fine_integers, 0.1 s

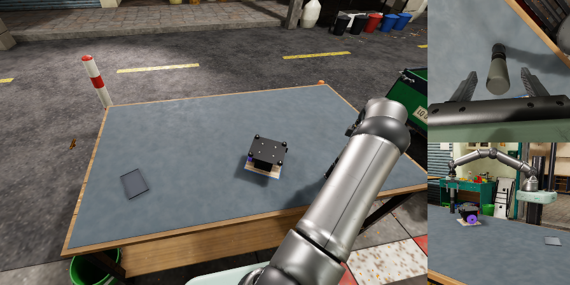R 479 -538 198, 0 0 -100, -71 71 0, 75. Base. Camera 12 135 841, 69 -13 -71, -18 -98 0
47915,-53790,19796,11987,-29021,53,7535,0,0,0

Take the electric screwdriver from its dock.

47915,-53788,17396,11997,-29017,71,7535,-1,0,0
